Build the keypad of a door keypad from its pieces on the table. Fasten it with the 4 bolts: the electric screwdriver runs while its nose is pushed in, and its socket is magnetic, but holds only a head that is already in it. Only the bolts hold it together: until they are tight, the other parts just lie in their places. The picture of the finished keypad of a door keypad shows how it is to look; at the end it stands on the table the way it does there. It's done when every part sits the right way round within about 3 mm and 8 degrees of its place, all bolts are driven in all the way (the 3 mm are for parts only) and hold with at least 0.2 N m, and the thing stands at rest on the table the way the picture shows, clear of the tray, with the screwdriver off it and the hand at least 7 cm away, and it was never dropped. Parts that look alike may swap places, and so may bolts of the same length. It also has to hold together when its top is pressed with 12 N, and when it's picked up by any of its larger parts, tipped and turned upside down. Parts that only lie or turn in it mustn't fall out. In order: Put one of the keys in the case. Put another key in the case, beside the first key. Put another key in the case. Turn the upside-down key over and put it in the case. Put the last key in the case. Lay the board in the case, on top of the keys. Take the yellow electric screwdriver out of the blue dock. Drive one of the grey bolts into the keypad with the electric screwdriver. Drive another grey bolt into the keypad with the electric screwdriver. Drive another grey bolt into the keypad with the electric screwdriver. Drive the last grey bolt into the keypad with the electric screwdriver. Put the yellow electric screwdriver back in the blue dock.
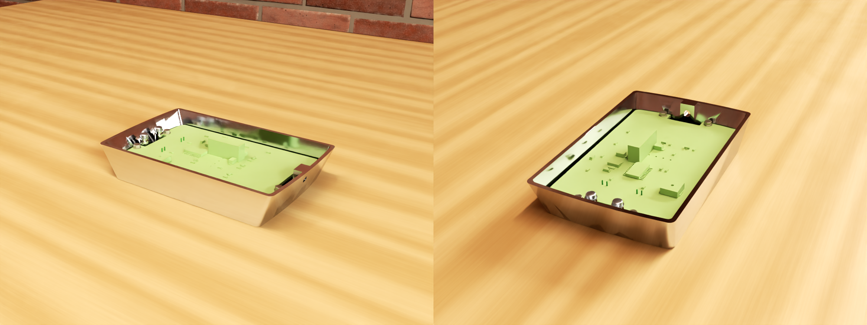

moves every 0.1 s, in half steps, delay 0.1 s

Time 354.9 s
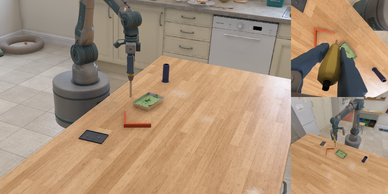C526 R487675669501600501504499600030e430581739

R452508407497504501500
R452510407
R452512404
R453512402498502503500
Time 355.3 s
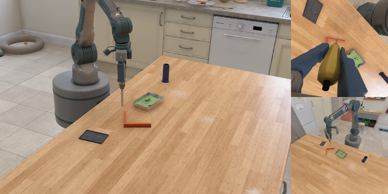C526 R477677649501600501506499600030e432584728

R453508402
R453506402497502501500
R450506403
R452508407497502501500
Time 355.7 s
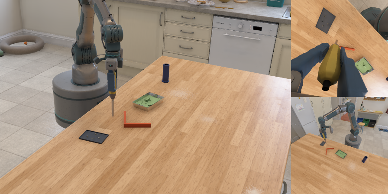C526 R467680629500600501508499600030e434589713

R455512413
R465520436497502501500
R475526456
R487522480
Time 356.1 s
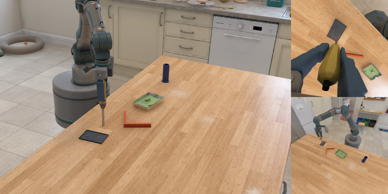C526 R458684611500600501509499600030e433597700

R495514492
R499506502
hold
hold
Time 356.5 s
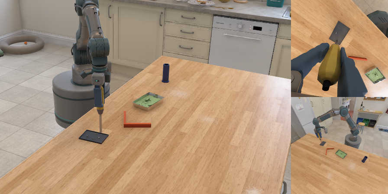C526 R457688608500600500509500600030e433599697

hold
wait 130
R492500509500506500500
R484504518500514500500
R474510526499524502500
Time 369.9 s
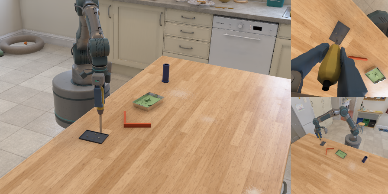C526 R457688608500600500510500599030e433598697

R470514533499528502500
R477514526500522500500
R487510513500510500500
R495504504
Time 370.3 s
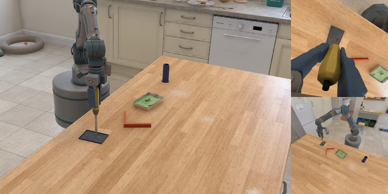C526 R451692613500600500527500596030e430595701

hold
hold
hold
R498496503500502500500
hold
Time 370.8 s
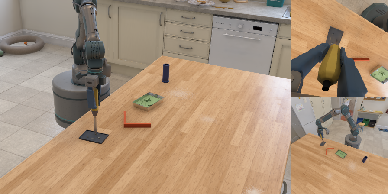C526 R451693614499600500528500596030e430596701

hold
R501494503
hold
R501496503
R499498502
R499500502
hold
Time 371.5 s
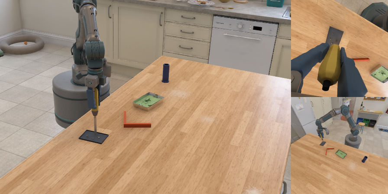C526 R451693614499600500529500596030e430596700

R498498503
R498498503
R501500503
R501500503
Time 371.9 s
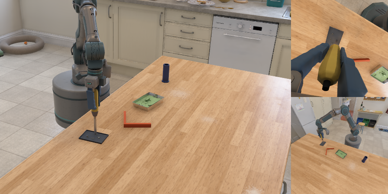C526 R451694614499600500529500596030e430596700

R499496502
hold
R499496502
hold
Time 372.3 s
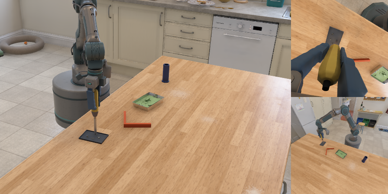C526 R451694614499600500529500596030e430596700

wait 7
R500498504
R500500504
hold
R501500503500498500500
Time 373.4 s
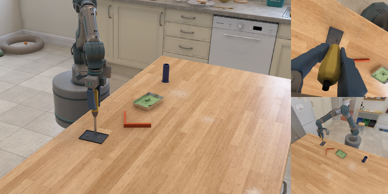C526 R451694614499600500529501596030e430596700

R505498503500492500500
R511498505500484500500
R514498504500482500500
R514498504501482498500
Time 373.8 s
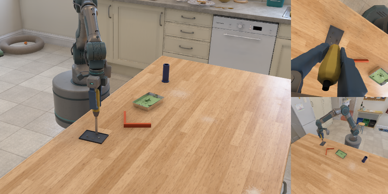C526 R452694614499600500522501598030e431596701

R514498504501482498500
R514498504498480499500
R514498504498480499500
R514498504501480498500
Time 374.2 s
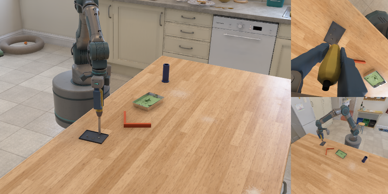C526 R455694614499600499508501600030e432596701

R512498503501482498500
R512498503500484500500
R508498503500490500500
R503496502
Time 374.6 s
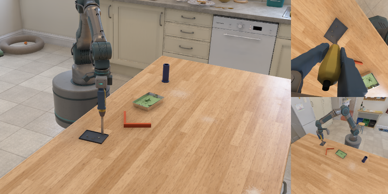C526 R458694615499600499496501600030e433596700

R499490502
R496484502500502496500
R487484502499508490500
R476490501502514482500
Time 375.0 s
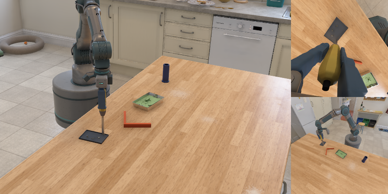C526 R458693614500600500496500600030e433596700

R463496503504524472500
R452500501503532464500
R448502503505536461500
R447504505508536460500
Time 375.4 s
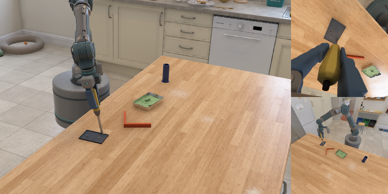C526 R450693614521598501514496599030e426595701

R447508505509534459500
R450510504509532459500
R452516505512530458500
R455520505513528456500
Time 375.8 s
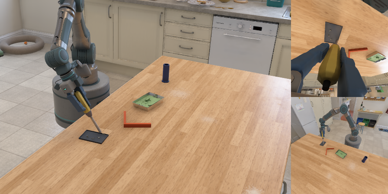C526 R440696615549587499534481592030e415595700

R457528504514524455500
R458530502517522454500
R461536502520520453500
R464538501520518453500
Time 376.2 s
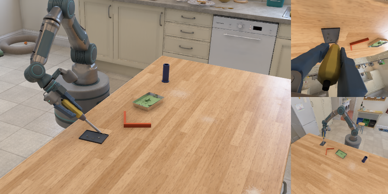C526 R431702615574567498540458582030e403602692

R468538502521516454500
R473536502520514456500
R480530502518510464500
R487520502513506475500
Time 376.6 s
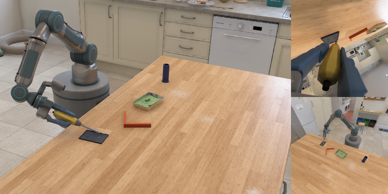C526 R425711614592540497531435570030e391616681

hold
R498500503501502498500
hold
hold
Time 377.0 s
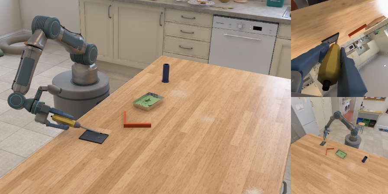C526 R424713614594534497527430566030e387622677

hold
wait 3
R501498503
R502500501
R503502502
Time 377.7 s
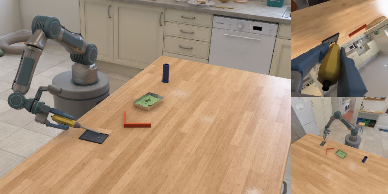C526 R424713614594534497527430566030e387622677

R505502503
R506502506
R507500504
R508498503500500500500
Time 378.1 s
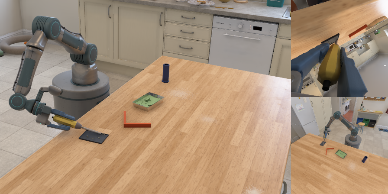C526 R425714615594533497527430566030e387623677

R511498502
R512496500
R510496499
R511496497
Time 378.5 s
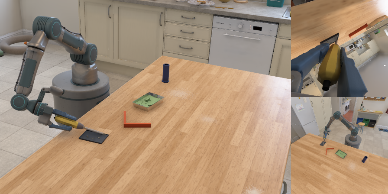C526 R427714614594533497526430566030e388623676

R510496499
R507496500
hold
hold
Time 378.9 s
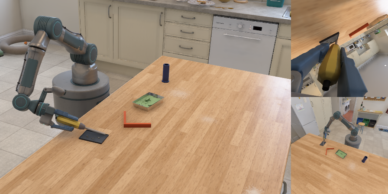C526 R429714614594533497527430566030e389623676

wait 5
R500496504
R500496507
hold
hold
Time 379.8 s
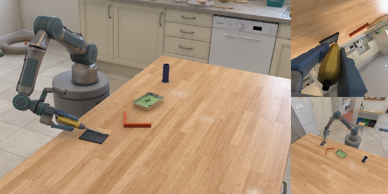C526 R429714614594533496527430566030e389622676

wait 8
R501496503
R503496502
R504498500
R504498500
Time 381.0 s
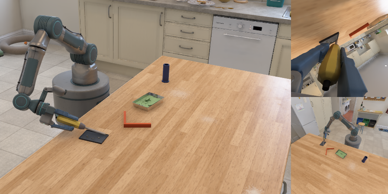C526 R430714614594533496527430566030e390622676

R504498500
R504498500
R506498501
R506500501
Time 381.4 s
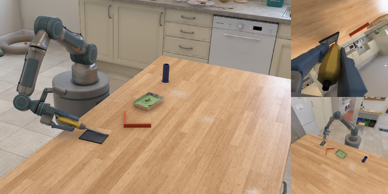C526 R430714613594533497527430566030e390622676

R509500501
R509500501
R511500502
R511500502
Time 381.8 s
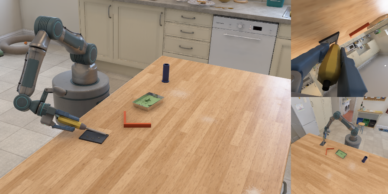C526 R431715613594533497527430566030e390623676

R511502502
R508500503
hold
hold
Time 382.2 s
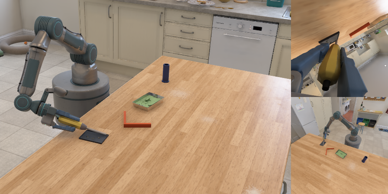C526 R431715613594533497527430566030e390623676

hold
hold
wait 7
R503498502
R502494501
